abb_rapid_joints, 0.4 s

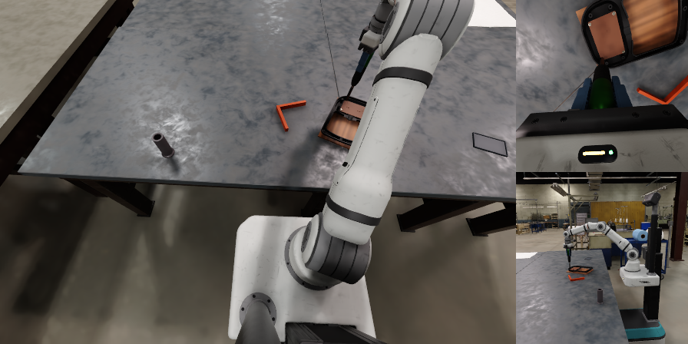R joints 17 44 63 -1 73 -66, 698 -199 185, -1 -1 -100, -75 66 0, 31. Torso joints 405. Base. Camera -12 153 658, 48 2 -88, 4 -100 0
MoveAbsJ [17.2,43.8,62.9,-0.9,73.5,-65.8], vmax, fine, tool0;
g_MoveTo 30.6;
Set_torso [405.2];
Set_base [0.0,0.0,0.0];

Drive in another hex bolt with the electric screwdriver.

MoveAbsJ [17.2,44.1,63.5,-0.8,72.5,-65.8], vmax, fine, tool0;
g_MoveTo 0.4;
